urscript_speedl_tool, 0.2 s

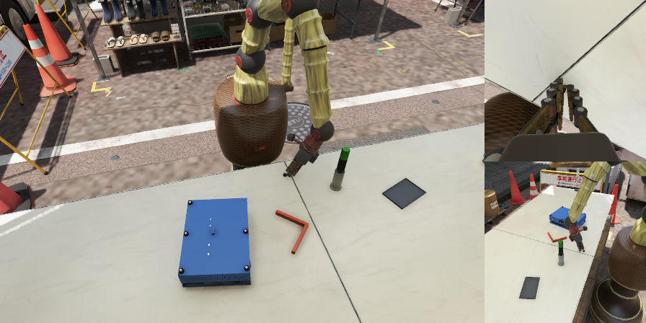R 172 919 862, -30 94 17, -51 -1 -86, 6. Base. Camera 961, -3 70 71, 100 4 0

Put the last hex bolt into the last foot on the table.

speedl(in_tool([-0.005, -0.022, 0.020, -0.01, 0.14, -0.02]), a=5)
rq_move(248)
set_base([0.000, 0.000, 0.00])
